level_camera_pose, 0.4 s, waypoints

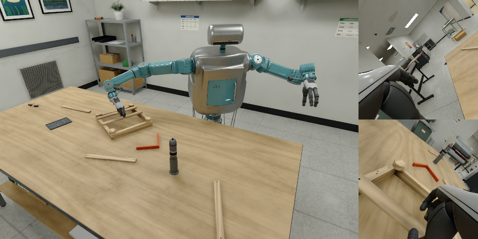R -405 702 1315, 4 100 4, 57 0 -82, 26, tips 16 18 106, 16 76 107, 6 44 74. L 665 499 1031, -7 91 -42, 17 42 89, 96, tips 15 12 123, 21 -106 124, 4 -106 125. Base. Camera 761, -1 49 87, 100 2 0
R399676579504600504557500418026t500500500i500500500m500500500 L666625508493591458517542589096t500500500i500500500m500500500 B500500500

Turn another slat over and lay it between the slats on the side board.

R409668571505600502555499416027t500499500i500501500
